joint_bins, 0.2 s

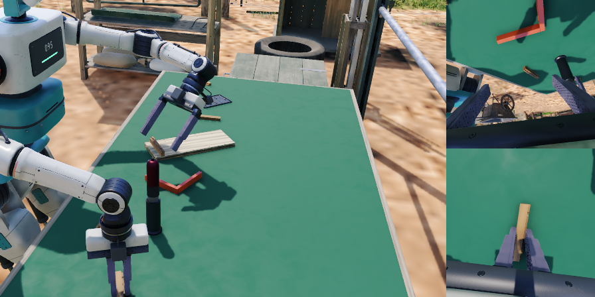R joints 81 59 -101 64 -86 71 -107, 507 -495 773, 0 0 -100, 93 37 0, 18. L joints 81 17 -82 60 125 -85 -85, 480 -22 926, -41 -58 -71, 82 -58 0, 128. Torso joints 333. Base. Camera 804 -1293 1598, -9 88 -47, 99 13 6

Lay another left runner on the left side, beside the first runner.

130 129 128 130 128 130 129 21 128 128 128 128 128 128 128 255 128 128 128 128
